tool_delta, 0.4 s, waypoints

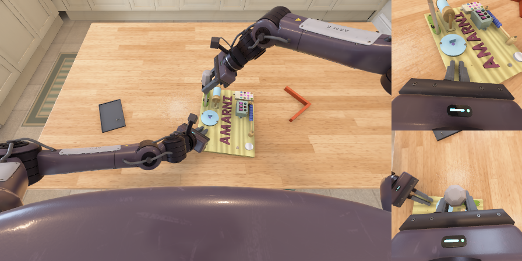R 35 494 449, -61 79 0, 0 0 100, 34. L 29 614 324, 44 64 63, 82 0 -58, 9. Base. Head 0 62. Camera 643, 0 88 47, 100 0 0

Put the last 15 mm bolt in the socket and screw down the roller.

R501500499500500500466 L495499503500499500501 B500500500 E500499
